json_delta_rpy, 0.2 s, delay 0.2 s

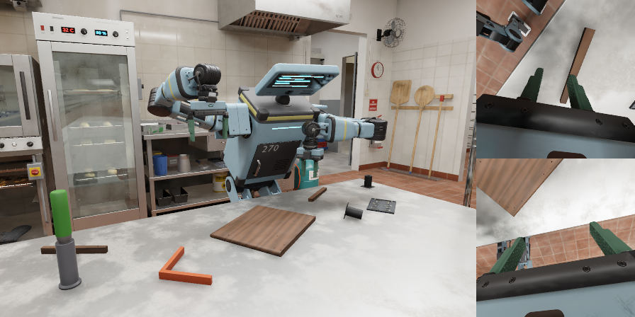R 363 -475 304, 0 0 -100, 0 -100 0, 110. L 291 45 89, 0 0 -100, 88 48 0, 42. Base. Camera 1321 -867 421, -87 46 -19, 47 88 -1

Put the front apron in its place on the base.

{"left": {"position": {"x": 23.1, "y": -10.7, "z": -8.2}}}
